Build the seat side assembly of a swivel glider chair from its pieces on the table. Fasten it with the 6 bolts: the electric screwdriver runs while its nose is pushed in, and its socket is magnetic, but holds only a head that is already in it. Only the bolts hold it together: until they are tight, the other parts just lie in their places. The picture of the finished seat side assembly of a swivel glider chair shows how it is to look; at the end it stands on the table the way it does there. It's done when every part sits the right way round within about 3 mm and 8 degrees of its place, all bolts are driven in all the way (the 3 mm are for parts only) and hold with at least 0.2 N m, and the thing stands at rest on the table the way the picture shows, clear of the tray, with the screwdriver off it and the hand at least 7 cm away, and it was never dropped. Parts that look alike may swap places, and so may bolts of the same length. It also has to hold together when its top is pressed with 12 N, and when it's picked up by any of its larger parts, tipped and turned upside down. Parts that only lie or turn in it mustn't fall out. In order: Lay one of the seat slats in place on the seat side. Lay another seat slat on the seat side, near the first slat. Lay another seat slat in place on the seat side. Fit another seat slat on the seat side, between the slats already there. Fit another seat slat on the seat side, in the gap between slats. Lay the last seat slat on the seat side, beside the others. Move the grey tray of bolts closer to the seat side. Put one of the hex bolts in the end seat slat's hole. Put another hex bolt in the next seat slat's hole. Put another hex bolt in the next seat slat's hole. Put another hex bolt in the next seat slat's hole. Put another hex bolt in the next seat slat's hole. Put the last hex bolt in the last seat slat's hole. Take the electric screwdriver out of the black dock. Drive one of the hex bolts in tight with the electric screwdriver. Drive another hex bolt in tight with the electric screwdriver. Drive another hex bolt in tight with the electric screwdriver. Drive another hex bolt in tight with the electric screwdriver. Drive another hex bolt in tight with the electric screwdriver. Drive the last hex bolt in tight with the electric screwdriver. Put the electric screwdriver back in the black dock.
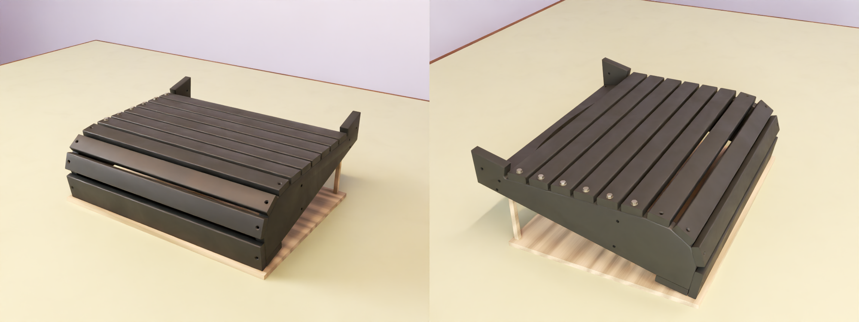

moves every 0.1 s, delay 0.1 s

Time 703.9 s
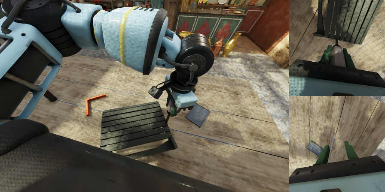C550 R629573278500600499522499403046e643547209 L528580299500600500478500598034e452515312 E515550

hold
hold
L500505500
hold
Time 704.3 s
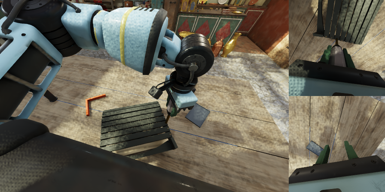C550 R629573278500600499522499403046e643547209 L528580299500600500478500598034e452516312 E515550

hold
hold
hold
hold
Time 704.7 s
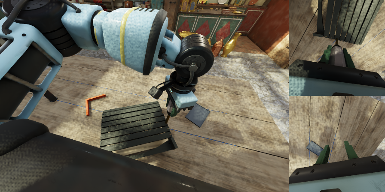C550 R629573278500600499522499403046e643547209 L528581299500600500478500598034e452516312 E515550

L500505500
hold
hold
hold
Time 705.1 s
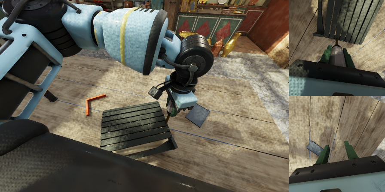C550 R629573278500600499522499403046e643547209 L528581299500600500478500598034e452516312 E515550

hold
L500505500
hold
hold
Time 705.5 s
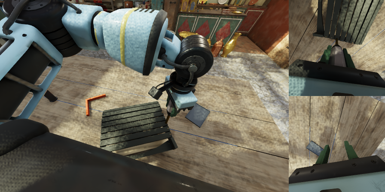C550 R629573278500600499522499403046e643547209 L528581299500600500478500598034e452516312 E515550

hold
hold
L500505500
hold
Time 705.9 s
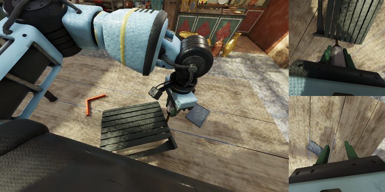C550 R629573278500600499522499403046e643547209 L528581299500600500478500598034e452516312 E515550

hold
hold
hold
L500505500
